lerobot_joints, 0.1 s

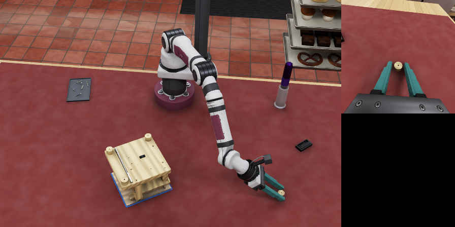R joints -27 72 63 59 53 47, 457 416 19, 0 76 -64, 100 0 0, 34. Camera 1340 169 1224, -71 -10 -70, -13 99 -1
{"j1.pos": -26.6, "j2.pos": 72.1, "j3.pos": 63.5, "j4.pos": 59.0, "j5.pos": 53.3, "j6.pos": 47.3, "grip.pos": 43}

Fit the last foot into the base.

{"j1.pos": -26.6, "j2.pos": 72.5, "j3.pos": 63.4, "j4.pos": 59.9, "j5.pos": 53.2, "j6.pos": 46.1, "grip.pos": 0}
